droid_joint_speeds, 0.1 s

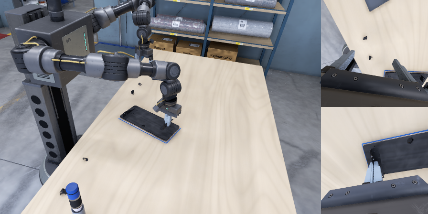R joints 95 2 -113 51 -74 19 69, 651 -113 839, 1 2 -100, -95 31 0, 0. L joints 118 42 -113 135 -73 12 60, 400 270 933, 0 0 -100, 87 -50 0, 110. Torso joints 662. Base. Camera 796 -983 1575, -17 79 -59, 97 25 6

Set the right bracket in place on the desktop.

[-0.16, -0.07, -0.07, -0.21, 0.09, -0.02, -0.02, 1.00, -0.01, -0.02, 0.01, 0.00, 0.00, -0.01, 0.02, 0.00, 0.001, 0.000, 0.000, 0.00]
